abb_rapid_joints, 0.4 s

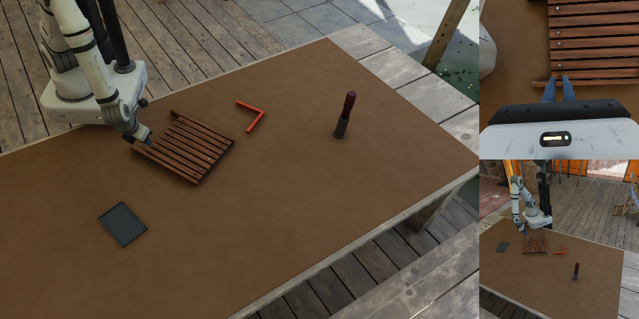R joints -42 29 132 39 33 -146, 272 295 853, -32 17 -93, 47 89 0, 13. Torso joints 495. Base. Camera 1133 662 1849, -62 -2 -78, -4 100 1
MoveAbsJ [-42.2,28.6,132.2,39.0,32.7,-145.6], vmax, fine, tool0;
g_MoveTo 13.0;
Set_torso [494.8];
Set_base [0.0,0.0,0.0];

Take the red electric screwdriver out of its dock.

MoveAbsJ [-42.4,25.9,132.0,36.5,35.1,-142.3], vmax, fine, tool0;
Set_base [0.2,0.0,0.0];
